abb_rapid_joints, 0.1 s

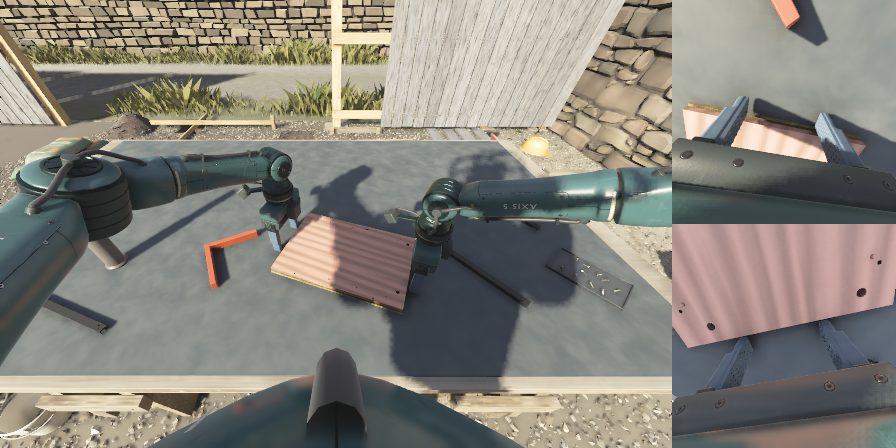R joints 94 39 -116 98 -90 66 -11, 463 -188 19, 0 0 -100, 94 -34 0, 80. L joints 87 17 -108 58 98 -73 110, 582 133 20, -1 1 -100, 94 -34 -1, 80. Torso joints 323. Base. Head 0 43. Camera 112 0 496, 73 0 -68, 0 -100 0
T_ROB_R: MoveAbsJ [94.2,39.0,-116.2,98.3,-90.3,66.4,-11.3], vmax, fine, tool0;
T_ROB_R: g_MoveTo 80.0;
T_ROB_L: MoveAbsJ [87.0,17.0,-108.1,57.7,98.1,-72.8,110.1], vmax, fine, tool0;
T_ROB_L: g_MoveTo 80.0;
Set_torso [322.9];
Set_base [0.0,0.0,0.0];
Set_head [0.1,42.9];

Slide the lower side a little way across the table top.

T_ROB_R: MoveAbsJ [93.7,38.0,-116.1,97.6,-90.5,66.1,-10.9], vmax, fine, tool0;
T_ROB_L: MoveAbsJ [86.5,16.5,-108.2,57.8,97.7,-72.4,110.8], vmax, fine, tool0;
Set_head [0.0,42.9];
